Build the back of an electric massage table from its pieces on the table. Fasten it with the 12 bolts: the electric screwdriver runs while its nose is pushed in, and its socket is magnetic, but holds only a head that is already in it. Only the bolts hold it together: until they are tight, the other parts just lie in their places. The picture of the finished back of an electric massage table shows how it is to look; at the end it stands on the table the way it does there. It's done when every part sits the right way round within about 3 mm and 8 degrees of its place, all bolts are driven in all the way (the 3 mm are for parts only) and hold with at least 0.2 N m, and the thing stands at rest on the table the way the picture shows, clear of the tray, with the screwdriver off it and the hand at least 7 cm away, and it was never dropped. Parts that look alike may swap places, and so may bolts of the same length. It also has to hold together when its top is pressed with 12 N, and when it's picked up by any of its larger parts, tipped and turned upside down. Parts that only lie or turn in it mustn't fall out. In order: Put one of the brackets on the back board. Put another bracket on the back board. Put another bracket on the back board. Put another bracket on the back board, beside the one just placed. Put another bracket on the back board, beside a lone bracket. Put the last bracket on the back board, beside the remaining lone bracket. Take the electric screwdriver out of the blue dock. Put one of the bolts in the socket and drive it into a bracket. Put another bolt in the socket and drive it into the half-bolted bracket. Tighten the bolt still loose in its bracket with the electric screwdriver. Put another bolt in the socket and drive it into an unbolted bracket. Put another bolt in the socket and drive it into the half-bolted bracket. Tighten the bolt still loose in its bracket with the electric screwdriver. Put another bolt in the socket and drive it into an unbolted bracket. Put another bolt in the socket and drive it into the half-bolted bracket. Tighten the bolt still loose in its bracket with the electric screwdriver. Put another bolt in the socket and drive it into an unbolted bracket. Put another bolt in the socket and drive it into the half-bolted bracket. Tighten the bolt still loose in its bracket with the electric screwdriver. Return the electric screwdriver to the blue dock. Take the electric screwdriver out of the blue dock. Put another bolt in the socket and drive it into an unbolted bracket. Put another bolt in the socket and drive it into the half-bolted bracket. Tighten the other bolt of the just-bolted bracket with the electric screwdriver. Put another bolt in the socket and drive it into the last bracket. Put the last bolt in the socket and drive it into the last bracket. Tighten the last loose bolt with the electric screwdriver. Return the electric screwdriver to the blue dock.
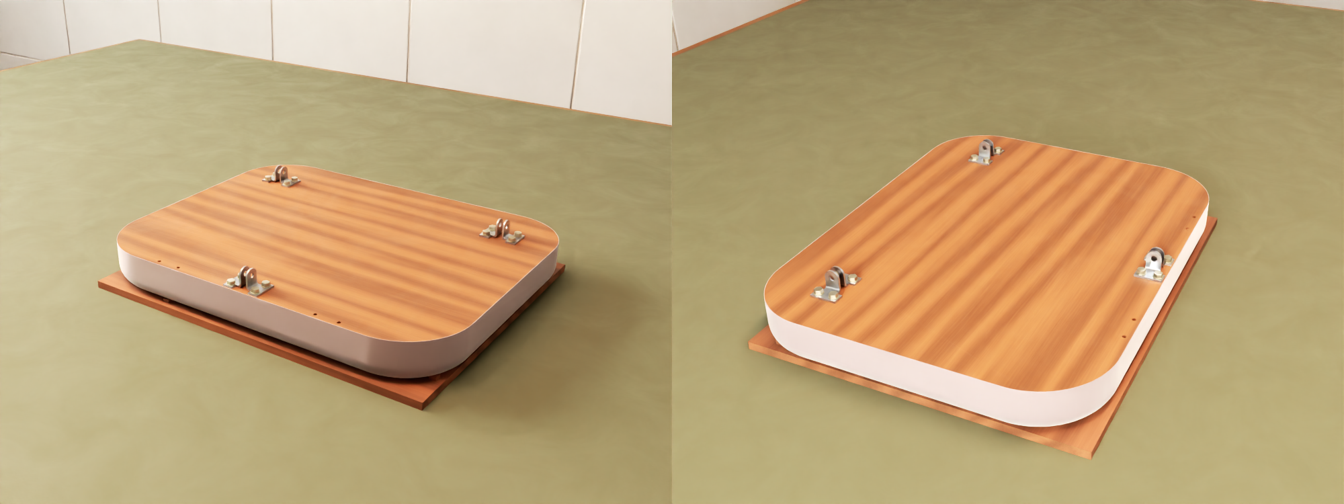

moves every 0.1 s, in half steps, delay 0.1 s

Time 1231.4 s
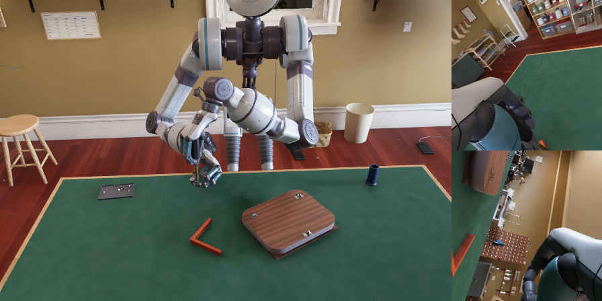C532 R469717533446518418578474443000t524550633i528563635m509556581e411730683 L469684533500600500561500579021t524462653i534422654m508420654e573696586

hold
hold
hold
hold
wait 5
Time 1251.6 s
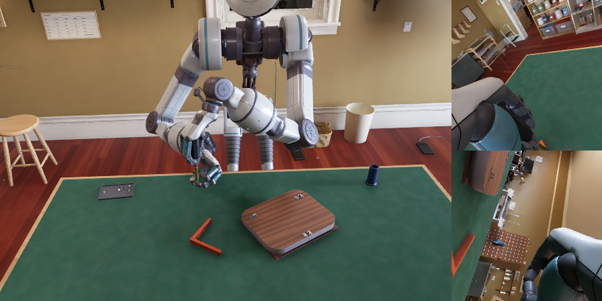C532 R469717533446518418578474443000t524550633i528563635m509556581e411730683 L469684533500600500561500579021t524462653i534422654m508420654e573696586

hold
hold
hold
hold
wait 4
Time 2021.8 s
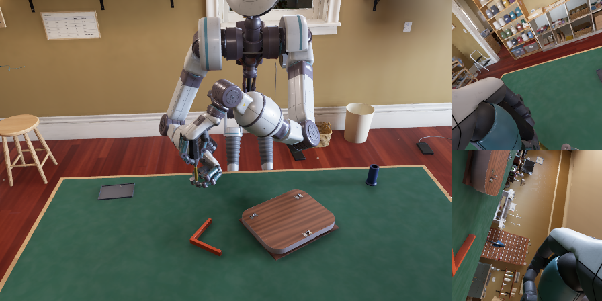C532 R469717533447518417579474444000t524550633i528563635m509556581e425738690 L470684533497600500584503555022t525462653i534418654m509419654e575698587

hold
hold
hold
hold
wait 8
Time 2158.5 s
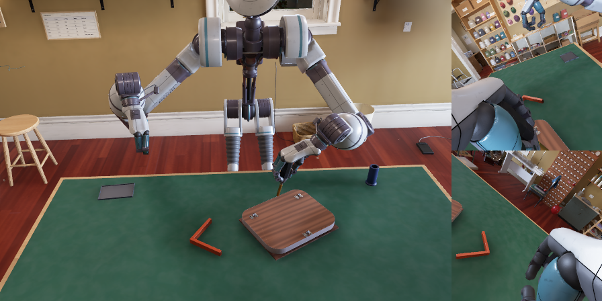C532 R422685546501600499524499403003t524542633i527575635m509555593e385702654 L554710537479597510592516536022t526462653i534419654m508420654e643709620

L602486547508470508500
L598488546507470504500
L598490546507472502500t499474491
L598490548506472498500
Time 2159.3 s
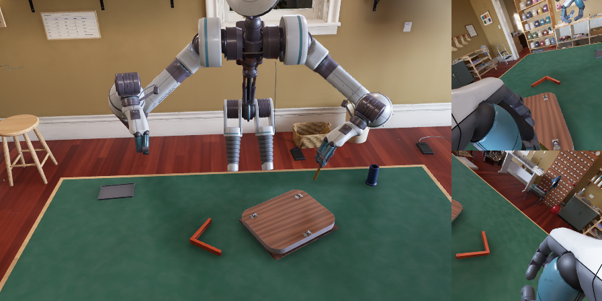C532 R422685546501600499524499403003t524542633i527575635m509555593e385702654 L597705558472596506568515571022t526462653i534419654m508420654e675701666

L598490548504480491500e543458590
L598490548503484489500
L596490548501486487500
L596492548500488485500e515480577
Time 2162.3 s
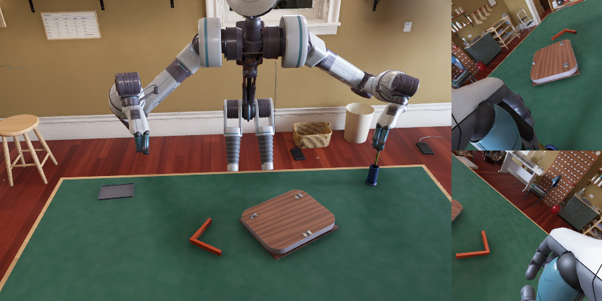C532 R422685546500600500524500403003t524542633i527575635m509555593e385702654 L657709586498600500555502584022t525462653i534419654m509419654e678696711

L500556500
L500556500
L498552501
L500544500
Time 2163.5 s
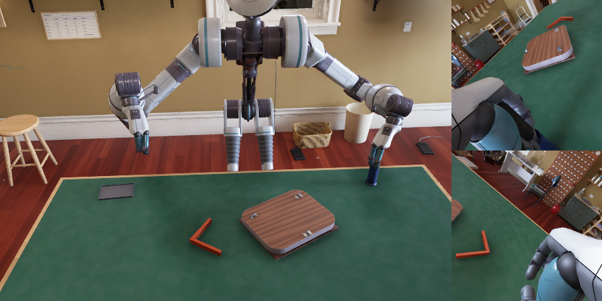C532 R422685546500600500524499403003t524542633i527575635m509555593e385702654 L657731586498600499555502584022t525462653i534419654m509419654e672703715

L502500499
hold
Le514478506
R500500500 L501502498t499485496i499507498m500507498
Lt500499500i500501500m500501500
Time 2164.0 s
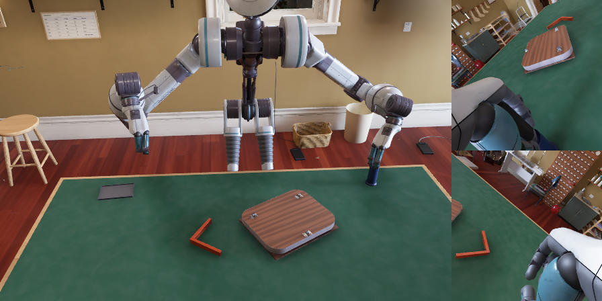C532 R422685546500600500524499403003t524542633i527575635m509555593e385702654 L657731586498600499555502584022t525462653i534419654m509419654e673700716

Lt500501500i500499500m500499500
hold
Li500499500m500499500
Lt499500500i500499500m500499500
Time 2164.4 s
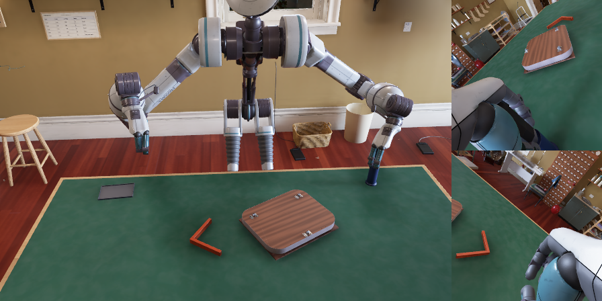C532 R422685546500600500524500403003t524542633i527575635m509555593e385702654 L657731586498600499555502584027t526465653i534417654m509418654e673700716

Lt499501500i499498500m500497500
Li499498500
Lt499501499m500499500
Lm500501500
Lt499500499i500501500m500502500
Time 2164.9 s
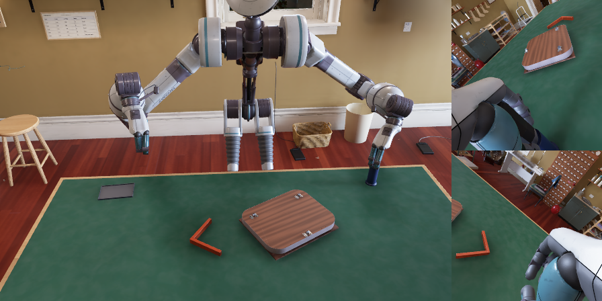C532 R422685546500600500524500403003t524542633i527575635m509555593e385702654 L657731586498600499554502584030t525466653i533415654m509417654e673700716

Lt500499500i500502500
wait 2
Lt499505500i501497500m500496500
Lt498511500i501492500m500492500
Lt497514500i500489500m500489500
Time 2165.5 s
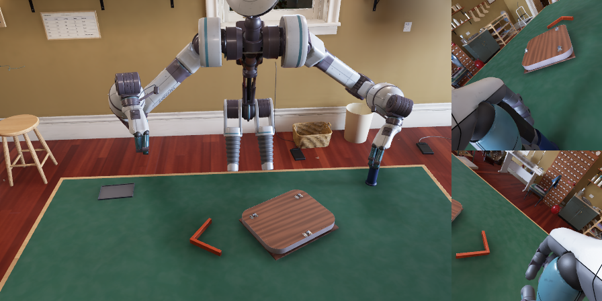C532 R422685546500600500524500403003t524542633i527575635m509555593e385702654 L657731586498600499555502584033t524468653i534415655m509415654e673700716

Li500491500m500490500
hold
Li500498500
hold
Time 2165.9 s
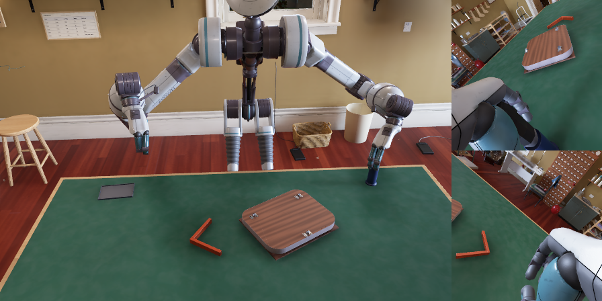C532 R422685546500600500524500403003t524542633i527575635m509555593e385702654 L657731586498600499555502584056t522481653i534404655m509404654e673700716

hold
L500496500
L500488500
L500476500
L500462500
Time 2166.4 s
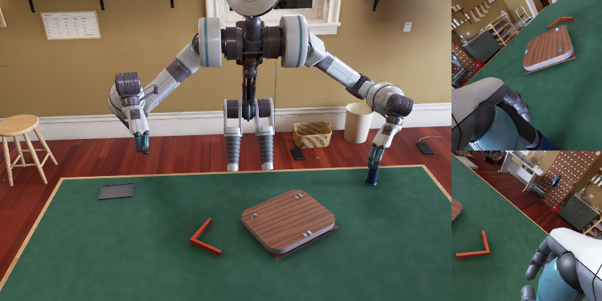C532 R422685546500600500524500403003t524542633i527575635m509555593e385702654 L657730586498600499554502584057t522481653i534404655m509404654e674700716

L500448500
L501436502
L501430502
L499428502
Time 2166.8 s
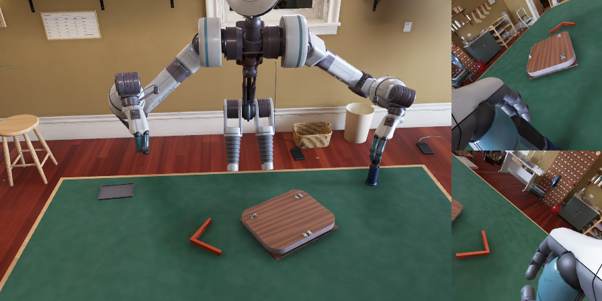C532 R422685546500600500524500403003t524542633i527575635m509555593e385702654 L657719586498600499554502584057t522481653i534404655m509404654e676696714

L499428502
L500426500
L502430499
L501438498
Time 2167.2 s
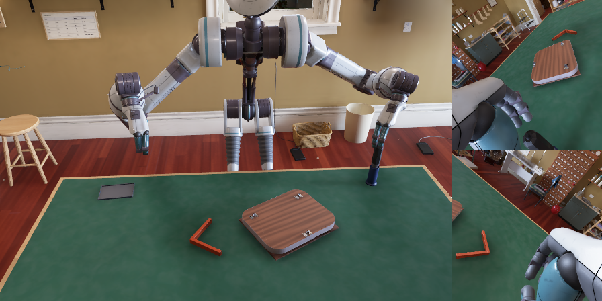C532 R422685546500600500524500403003t524542633i527575635m509555593e385702654 L657702587498600499555502584057t522481653i534404655m509404654e681690710

L501452498
L499466498
L500480500
hold
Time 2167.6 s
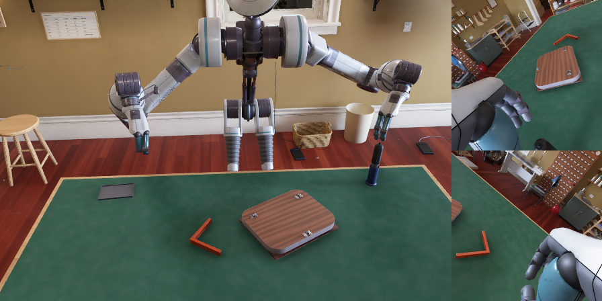C532 R422685546500600500524500403003t524542633i527575635m509555593e385702654 L657694586498600499555502584057t522481653i534404655m509404654e684688708

L500498500
hold
hold
hold
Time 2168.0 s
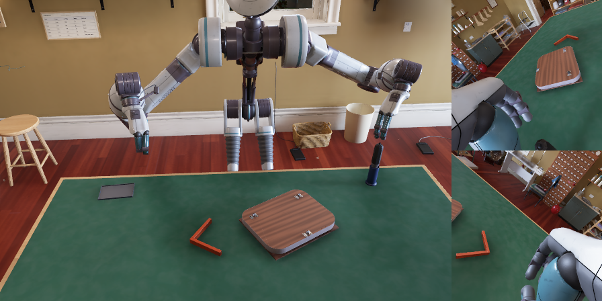C532 R422685546500600500524500403003t524542633i527575635m509555593e385702654 L657694586498600499555502584057t522481653i534404655m509404654e684687708

hold
hold
hold
hold
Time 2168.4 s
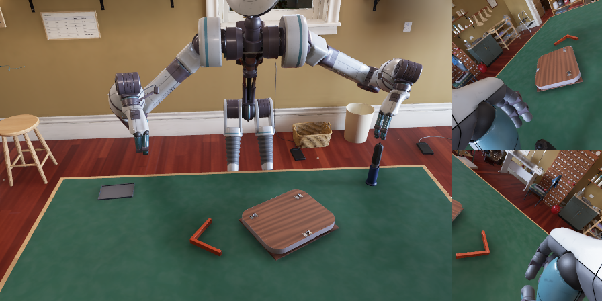C532 R422685546500600500524500403003t524542633i527575635m509555593e385702654 L657694586498600499555502584057t522481653i534404655m509404654e684687708

done
